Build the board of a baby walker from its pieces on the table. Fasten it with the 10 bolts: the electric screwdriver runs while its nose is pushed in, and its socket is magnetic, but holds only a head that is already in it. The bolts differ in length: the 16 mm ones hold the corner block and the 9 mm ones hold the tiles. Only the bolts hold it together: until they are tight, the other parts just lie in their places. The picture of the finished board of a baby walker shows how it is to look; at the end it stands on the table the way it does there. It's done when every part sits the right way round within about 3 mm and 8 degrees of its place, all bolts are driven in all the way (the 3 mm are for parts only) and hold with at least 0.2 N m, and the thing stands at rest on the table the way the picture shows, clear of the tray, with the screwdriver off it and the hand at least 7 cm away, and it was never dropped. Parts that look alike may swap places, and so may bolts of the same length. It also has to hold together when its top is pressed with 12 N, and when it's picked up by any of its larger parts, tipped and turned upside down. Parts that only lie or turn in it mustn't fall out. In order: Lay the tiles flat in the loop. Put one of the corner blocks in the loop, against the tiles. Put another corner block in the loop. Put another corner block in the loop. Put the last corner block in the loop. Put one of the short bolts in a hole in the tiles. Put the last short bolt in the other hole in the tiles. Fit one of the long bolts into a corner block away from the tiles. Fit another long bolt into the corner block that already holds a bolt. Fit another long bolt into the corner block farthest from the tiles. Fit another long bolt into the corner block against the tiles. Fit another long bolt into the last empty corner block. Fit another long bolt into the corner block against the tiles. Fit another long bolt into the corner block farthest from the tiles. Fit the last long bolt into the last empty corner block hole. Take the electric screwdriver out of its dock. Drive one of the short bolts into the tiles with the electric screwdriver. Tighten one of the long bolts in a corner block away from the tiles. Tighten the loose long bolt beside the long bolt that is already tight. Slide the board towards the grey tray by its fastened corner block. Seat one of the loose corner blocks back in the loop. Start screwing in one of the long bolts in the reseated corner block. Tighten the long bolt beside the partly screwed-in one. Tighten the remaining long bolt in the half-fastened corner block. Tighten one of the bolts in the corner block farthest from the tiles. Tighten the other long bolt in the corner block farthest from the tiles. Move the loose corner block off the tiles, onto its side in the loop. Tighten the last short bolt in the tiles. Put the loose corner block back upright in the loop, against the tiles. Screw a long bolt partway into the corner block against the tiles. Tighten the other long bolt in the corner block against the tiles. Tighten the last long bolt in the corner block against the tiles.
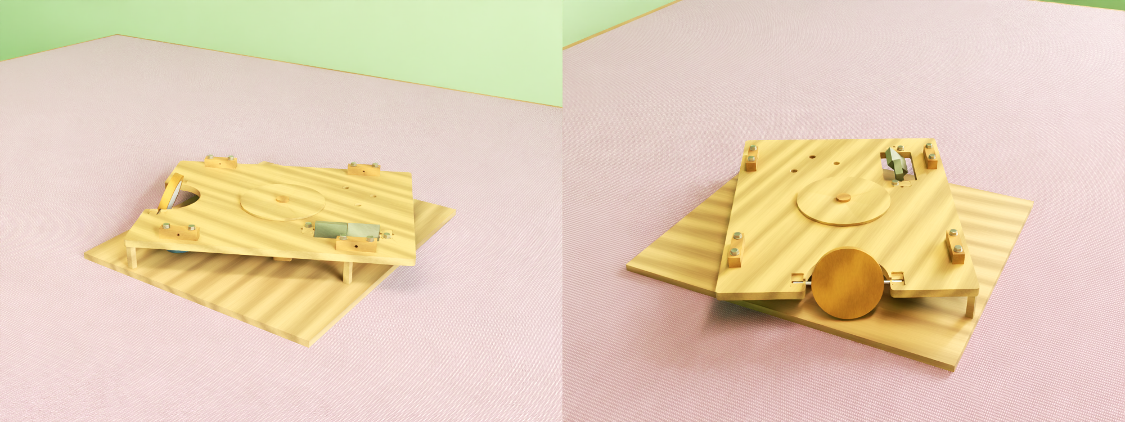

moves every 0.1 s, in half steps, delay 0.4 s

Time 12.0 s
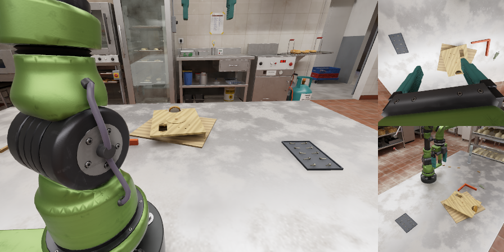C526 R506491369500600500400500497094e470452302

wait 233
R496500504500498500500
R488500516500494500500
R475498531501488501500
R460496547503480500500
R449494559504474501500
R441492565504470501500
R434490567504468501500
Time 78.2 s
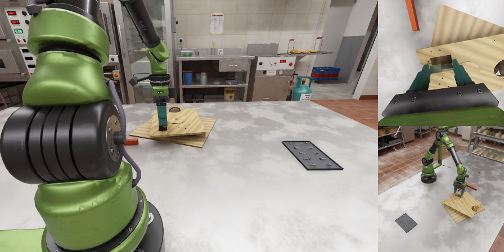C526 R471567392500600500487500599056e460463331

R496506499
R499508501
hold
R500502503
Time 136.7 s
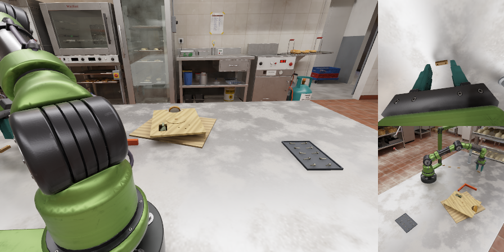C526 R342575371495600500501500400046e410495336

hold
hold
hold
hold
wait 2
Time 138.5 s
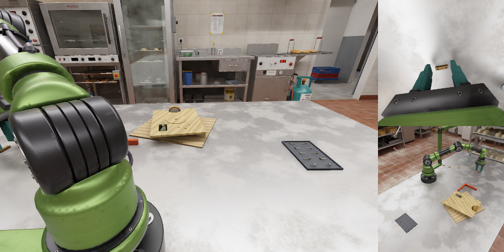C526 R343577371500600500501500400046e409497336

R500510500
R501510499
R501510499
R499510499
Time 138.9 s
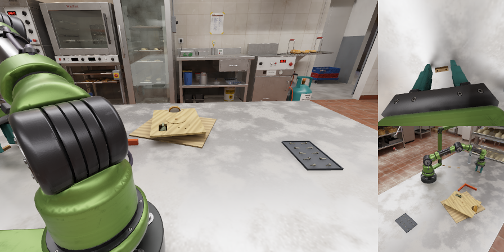C526 R343580371500600500501500400046e408498336

R499510499
R500500500
hold
hold
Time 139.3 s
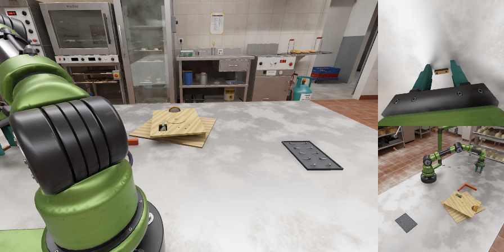C526 R343582371500600500501500400046e408499336

hold
hold
hold
R500500500500500500497
hold
R499500499
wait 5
R500500500500498500497
hold
R500500500500500500497
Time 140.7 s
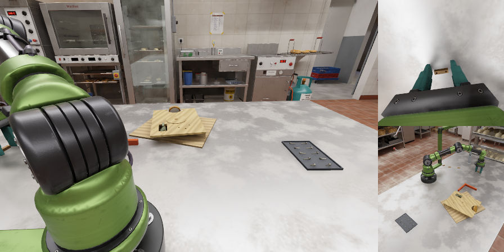C526 R343582370500600500501500400046e408499336

hold
R500500500500500500497
hold
R500500500500500500497
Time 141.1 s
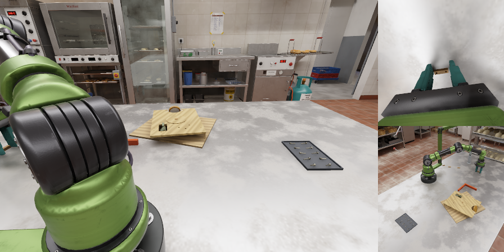C526 R343582370500600500502500400041e408499336

hold
R500500500500500500497
hold
hold
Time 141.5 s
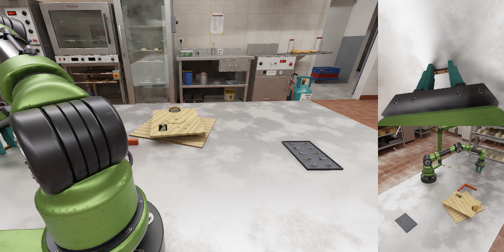C526 R343582370500600500501500400034e408499336

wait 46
R503494500
R506486500
R515476498498504493500
R531468496498506485500
R553462492496508475500
R573460485494510465500
R585466480494514456500
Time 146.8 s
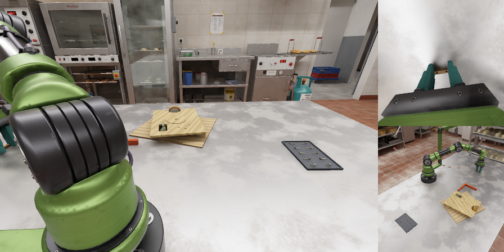C526 R344580370501600500501500400034e408498336

R594474477494514454500
R598486476492514452500
R598494476491516451500
R598500470491516451500
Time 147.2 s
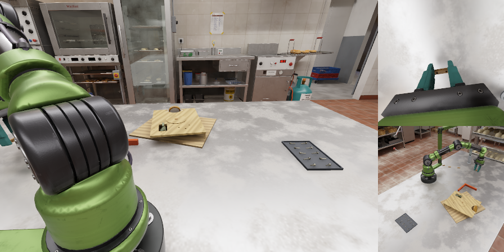C526 R356572368521598496494497400034e409494334

R596504466491514451500
R593508463489514450500
R589516462489514450500
R576522464489512455500
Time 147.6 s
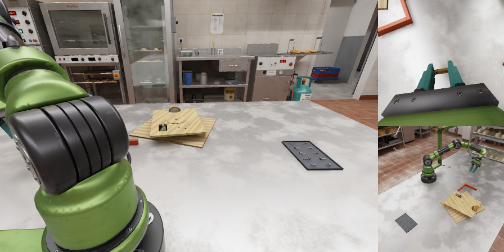C526 R376569363552585487481496402034e408492331

R564522469491508462500
R547520478494506473500
R529516486496504483500
R514508494
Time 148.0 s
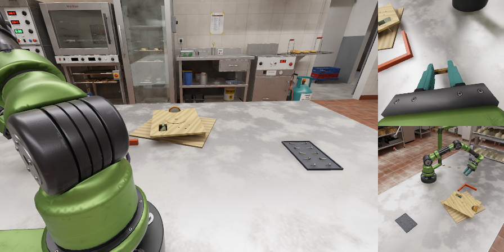C526 R395572356576561475471498404034e406495330

R506502497500500497500
hold
hold
hold
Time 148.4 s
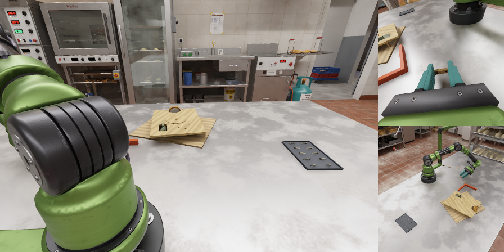C526 R404575352584546470467500406034e404500331

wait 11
R500502500
R499504499
R499506499
R499508499
R500510500
R500512500
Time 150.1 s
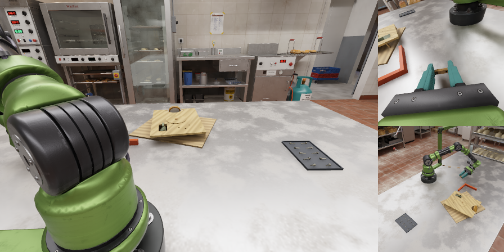C526 R404575351584546470467500406034e403500331

R500512500
R499512501
R497510500
R499508499
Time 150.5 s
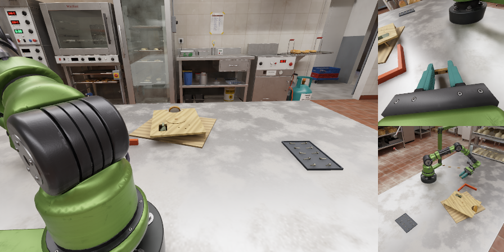C526 R404577351584546470467500406034e403501331

R500500500
hold
hold
hold
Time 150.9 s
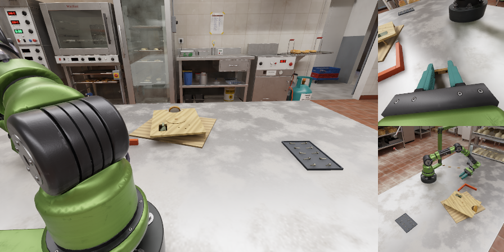C526 R404579351584545470467500406034e403503332

hold
hold
R500500500500500500512
hold
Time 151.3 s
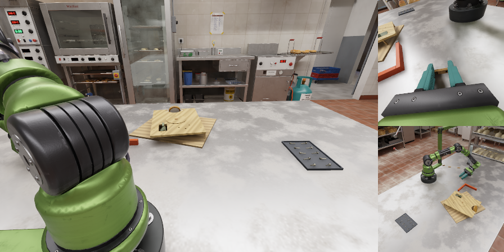C526 R404579351584545470467500406034e403503331

hold
hold
hold
hold
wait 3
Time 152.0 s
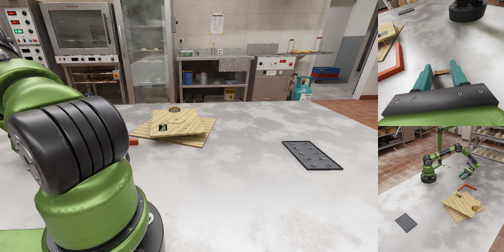C526 R404579351584545470467500406046e403503331

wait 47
R500498500500500503500
R500494500503500508500
R500492497507500520500
R499488499511500532500
R499488499515502543500
R499488499519502550500
R499492501521500554500
R499496504520500556500
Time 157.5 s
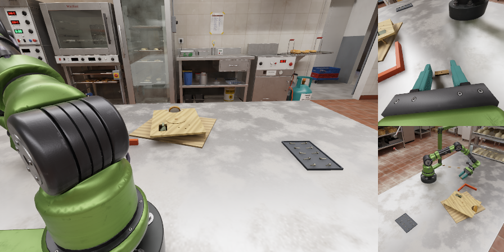C526 R404578351581552472467500406046e405498331

R499500504520500556500
R499502501520500556500
R499502501519498553500
R499500501518498546500
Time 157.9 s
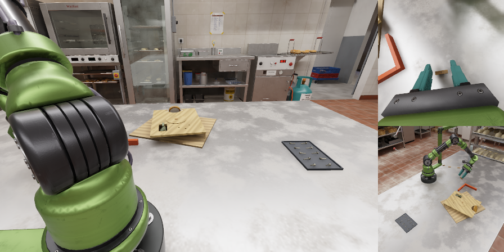C526 R404576351557580480466500406046e418478329

R499500501515500538500
R500500503510500525500
R500498503505500515500
hold
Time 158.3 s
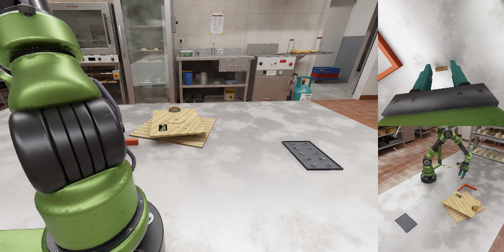C526 R404576351521597492466500406046e435464323

R500500500
hold
hold
hold
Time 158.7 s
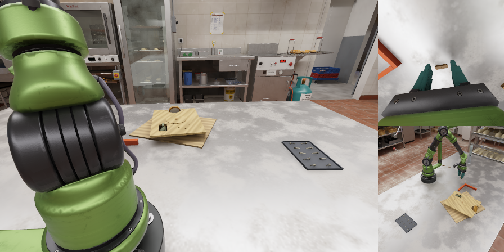C526 R404576351501600500466500406046e442459319

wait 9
R500502500
R501506499
R501510499
R500512500
R500512500
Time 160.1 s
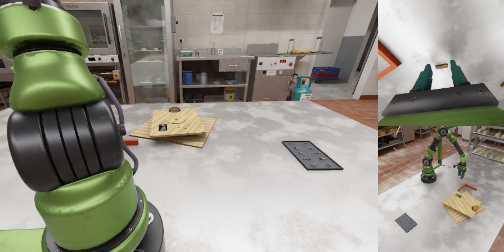C526 R404576351500600500466500406046e442459319

R500512500
R500512500
R501510501
R501508501
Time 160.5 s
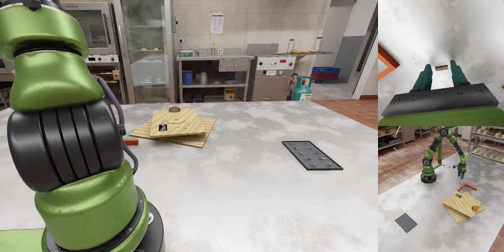C526 R404578351500600500466500406046e442460320

R500510500
R499510499
R500510500
R500510500
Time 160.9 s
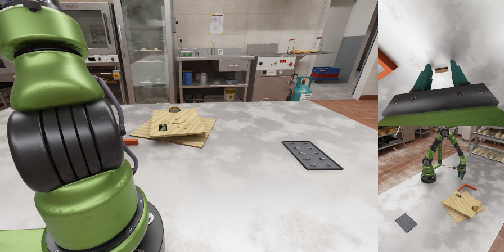C526 R404580351500600500466500406046e441461321

R500500500
hold
hold
hold
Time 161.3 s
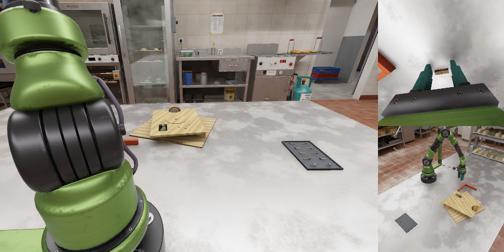C526 R404582351500600500466500406046e440462322

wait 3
R500500500500500500497
hold
hold
R500500500500500500497
hold
R500500500500500500497
hold
R500500500500500500497
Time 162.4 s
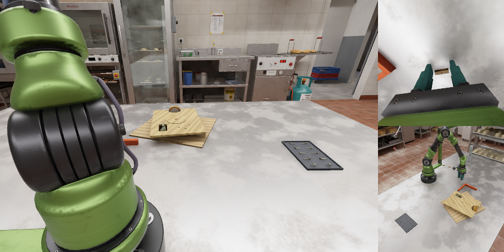C526 R404582351500600500466500406043e440462322

hold
R500500500500500500497
hold
R500500500500500500497
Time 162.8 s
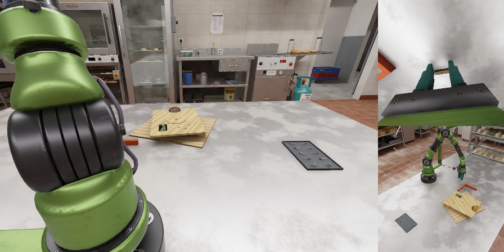C526 R404582351500600500466500406037e440462322

R500500500500500500497
hold
R500500500500500500497
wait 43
R500498500
R500492500499500499500
R500484500494504497500
R500478500488510492500
R500478500480516487500
R499480499472520480500
R499486499466524475500
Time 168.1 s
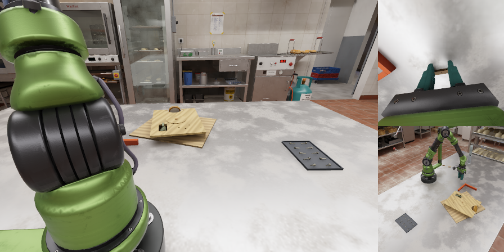C526 R404581351500600499466500406034e440461322

R500492497465528471500
R500496497464528468500
R497498497466526466500
R499500499467526465500
